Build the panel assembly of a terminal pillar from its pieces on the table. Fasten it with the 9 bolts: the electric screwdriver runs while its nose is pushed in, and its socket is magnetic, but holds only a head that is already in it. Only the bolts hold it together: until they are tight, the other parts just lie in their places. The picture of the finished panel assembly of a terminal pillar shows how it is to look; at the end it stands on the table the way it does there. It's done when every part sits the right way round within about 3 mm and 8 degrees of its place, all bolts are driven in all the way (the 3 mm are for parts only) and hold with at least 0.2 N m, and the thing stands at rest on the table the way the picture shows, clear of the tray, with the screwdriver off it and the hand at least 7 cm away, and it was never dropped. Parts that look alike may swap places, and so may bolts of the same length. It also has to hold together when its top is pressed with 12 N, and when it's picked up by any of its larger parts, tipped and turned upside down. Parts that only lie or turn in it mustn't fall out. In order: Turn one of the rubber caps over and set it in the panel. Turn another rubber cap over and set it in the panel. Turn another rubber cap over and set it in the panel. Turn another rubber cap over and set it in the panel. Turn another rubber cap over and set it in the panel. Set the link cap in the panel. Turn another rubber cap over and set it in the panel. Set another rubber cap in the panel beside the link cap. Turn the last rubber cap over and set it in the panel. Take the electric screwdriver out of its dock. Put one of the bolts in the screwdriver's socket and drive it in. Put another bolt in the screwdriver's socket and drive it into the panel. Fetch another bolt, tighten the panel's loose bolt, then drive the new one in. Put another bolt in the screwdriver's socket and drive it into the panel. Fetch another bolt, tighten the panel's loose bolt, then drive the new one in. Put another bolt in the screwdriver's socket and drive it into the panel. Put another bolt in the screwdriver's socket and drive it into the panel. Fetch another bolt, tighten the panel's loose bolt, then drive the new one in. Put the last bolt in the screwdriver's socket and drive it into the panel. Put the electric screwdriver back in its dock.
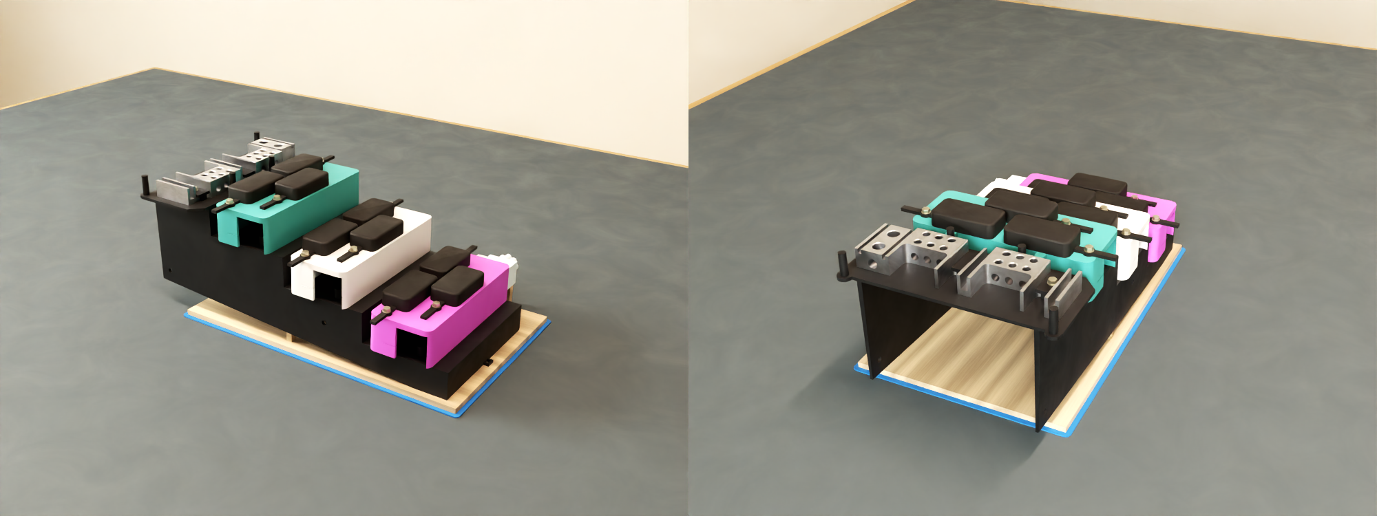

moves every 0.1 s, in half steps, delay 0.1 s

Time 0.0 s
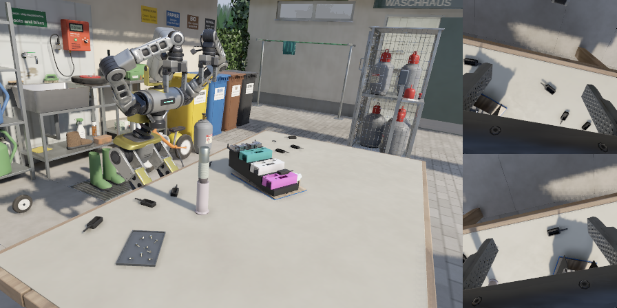C519 R440554605500600500548500588110e381533581 L472548660501600500549499587110e482527723

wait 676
R500496500 L500496500
R500484500e500484500 L500484500e500484500
R500470500e500468500 L500470500e500468500
R500458500e500456498 L500458500e502456502
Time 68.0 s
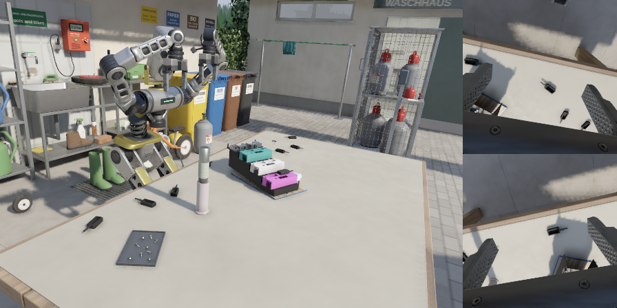C519 R440551605499600500548500588110e382531581 L472545660500600500549499587110e482525723

R500450500e500448498 L500450500e502448502
R500442500e500438498 L500442500e502438502
R500438500e499434496 L500438500e504432501
R500438500e501432492 L500436500e508430501
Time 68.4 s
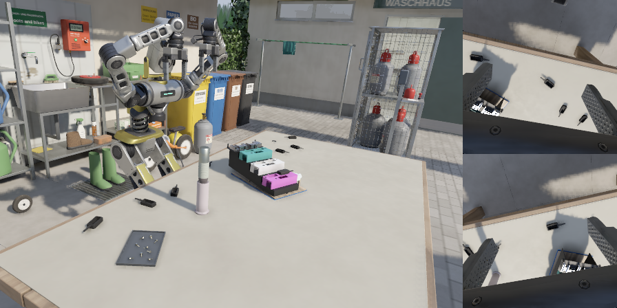C519 R440539605500600500548500588110e381521582 L472533660500600500549500587110e481515723

R500442500e500432488 L500442500e514432501
R500450500e501438484 L500450500e521436502
R500462500e502448479 L500462498e524446500
R500476500e502462479 L500476498e524460500
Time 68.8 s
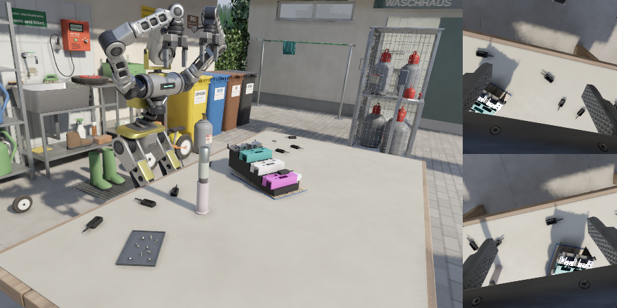C519 R440527605500600500548500588110e381509584 L472521660500600500549500587110e479503723

Re501478482 L500490498e521476502
hold
hold
hold
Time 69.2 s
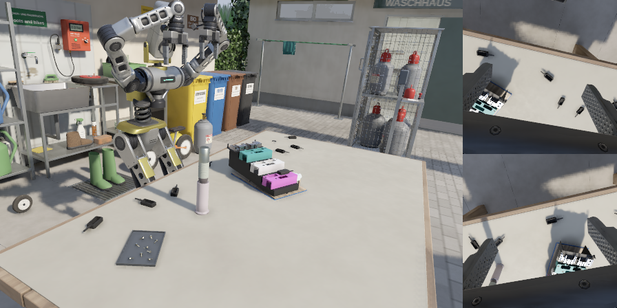C519 R440526605500600500548500587110e381504581 L472519660501600500549499587110e482498723

hold
hold
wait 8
L502500502500498500500
L505502503500492500500
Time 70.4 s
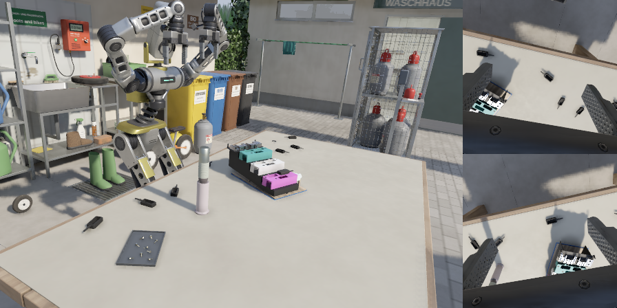C519 R440525605500600500548500588110e381504581 L472519660501600500549500587110e482498723

L509506504498486498500
L516508507498480498500e510508510
L520510509498472498500
L524514510498466498500e517514517
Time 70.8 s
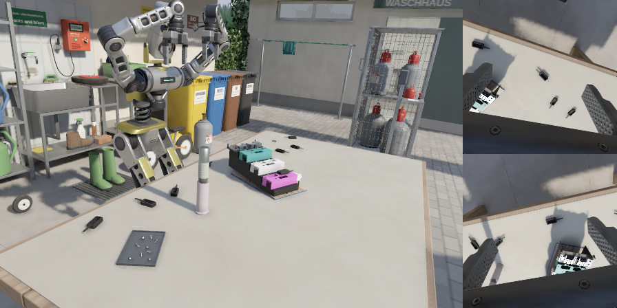C519 R440525605500600500548500587110e381504581 L474521661501600499537500593110e483499725

L527518513496460499500
L530520517496454499500e519518527
L532522519495450497500e521522527
L534526520493446497500
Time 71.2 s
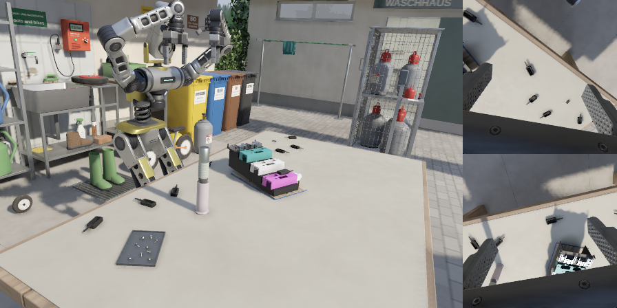C519 R440525605500600500548500587110e381504581 L481525665503600497505503600110e487502730

L537528522492440499500e521524537
L537532526492436499500e523530534
L537534526492432499500e521530537
L538536528490430500500e518530541
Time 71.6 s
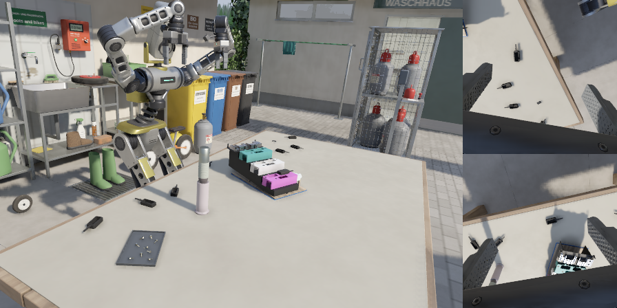C519 R440525605500600500548500588110e381504581 L489532670507600493460509591110e492507737

L538536530490428500500e516532544
L536538532488426500500e514534544
L532540533488426500500
L530540533486426501500e510534545
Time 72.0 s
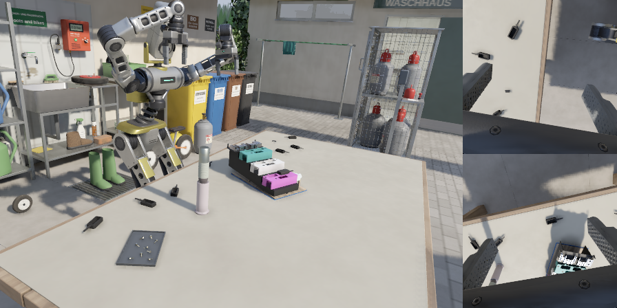C519 R440525605500600500548500588110e381504581 L497540677512599489418516554110e495514747

L528542533486426501500
L527542534486428503500e504536544
L522540533484430503500
L518538531484432503500e499534541
